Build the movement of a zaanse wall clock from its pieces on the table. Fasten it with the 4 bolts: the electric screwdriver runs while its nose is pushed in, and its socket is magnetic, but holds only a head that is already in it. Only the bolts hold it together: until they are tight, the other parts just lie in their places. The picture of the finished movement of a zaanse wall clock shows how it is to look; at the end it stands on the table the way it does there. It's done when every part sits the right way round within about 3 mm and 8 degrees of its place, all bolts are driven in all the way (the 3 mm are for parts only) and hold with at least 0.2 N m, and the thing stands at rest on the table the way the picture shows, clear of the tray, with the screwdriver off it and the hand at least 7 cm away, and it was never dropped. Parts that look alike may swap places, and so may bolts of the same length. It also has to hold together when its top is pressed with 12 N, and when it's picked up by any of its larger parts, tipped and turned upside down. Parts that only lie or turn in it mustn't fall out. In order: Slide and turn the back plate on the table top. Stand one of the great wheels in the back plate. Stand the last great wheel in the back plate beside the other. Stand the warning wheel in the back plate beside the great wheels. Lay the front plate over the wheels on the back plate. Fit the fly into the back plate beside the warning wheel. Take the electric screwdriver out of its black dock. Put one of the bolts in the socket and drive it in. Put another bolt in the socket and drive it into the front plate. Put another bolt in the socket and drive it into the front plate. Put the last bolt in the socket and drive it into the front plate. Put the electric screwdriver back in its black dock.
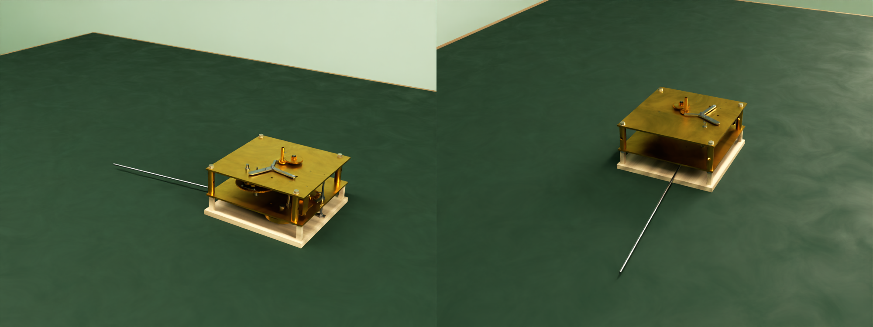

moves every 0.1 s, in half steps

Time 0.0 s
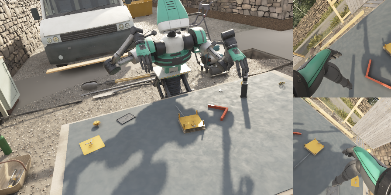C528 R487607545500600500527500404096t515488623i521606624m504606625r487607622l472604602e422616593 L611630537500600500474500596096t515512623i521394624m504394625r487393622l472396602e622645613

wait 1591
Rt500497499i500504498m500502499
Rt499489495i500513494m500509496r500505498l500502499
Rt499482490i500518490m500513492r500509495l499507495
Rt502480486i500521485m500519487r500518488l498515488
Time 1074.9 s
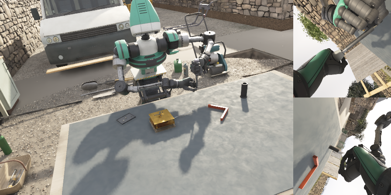C528 R563667567579526445557500582000t518540606i519553607m507543571r490541563l478540557e432660595 L564630552511502401599495511000t535435602i520462568m505463568r491468564l478469561e611614680

L500492502
L500498502
L498502500i502494488
L498502500r499490490
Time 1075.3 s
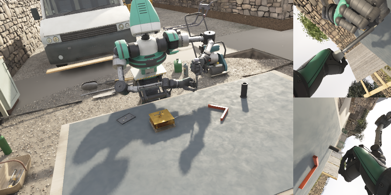C528 R563667567579526445557500582000t518540606i519553607m507543571r490541563l478540557e432660595 L565630552511502401599495511000t535435602i520462568m505463568r491468564l478469561e611613680

hold
Li501494488
hold
Lr498491490
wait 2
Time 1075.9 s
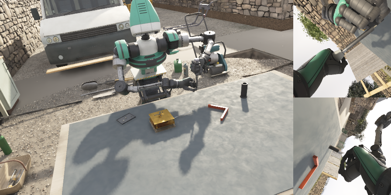C528 R563667567579526445557500582000t518540606i519553607m507543571r490541563l478540557e432660595 L565630552511502401599495511000t535435602i520462568m505463568r491468564l478469561e611613680

hold
hold
hold
hold
hold
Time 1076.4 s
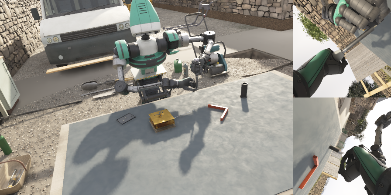C528 R563667567579526445557500582000t518540606i519553607m507543571r490541563l478540557e432660595 L565630552511502401599495511000t535435602i520462568m505463568r491468564l478469561e611613680

Lr499490491
hold
hold
hold
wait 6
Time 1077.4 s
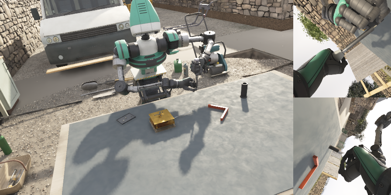C528 R563667567579526445557500582000t518540606i519553607m507543571r490541563l478540557e432660595 L565630552511502401599495511000t535435602i520462568m505463568r491468564l478469561e611613680

hold
Li500494488
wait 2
Li501494488
hold
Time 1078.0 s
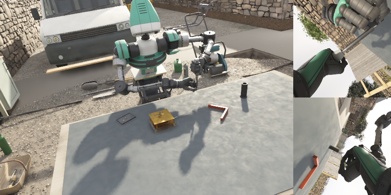C528 R563667567579526445557500582000t518540606i519553607m507543571r490541563l478540557e432660595 L565630552511502401599495511000t535435602i520462568m505463568r491468564l478469561e611613680

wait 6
Lr499491490
hold
hold
hold
hold
Lt499495497l500491488
hold
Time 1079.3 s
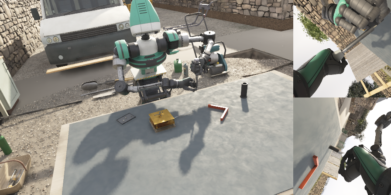C528 R563667567579526445557500582000t518540606i519553607m507543571r490541563l478540557e432660595 L565630552511502401599495511000t535435602i520462568m505463568r491468564l478469561e611613680

Li502494488
hold
hold
Li501494488
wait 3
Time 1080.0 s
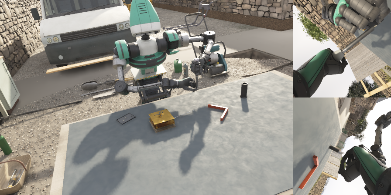C528 R563667567579526445557500582000t518540606i519553607m507543571r490541563l478540557e432660595 L565630552511502401599495511000t535435602i520462568m505463568r491468564l478469561e611613680

Ll500491487
hold
hold
hold
hold
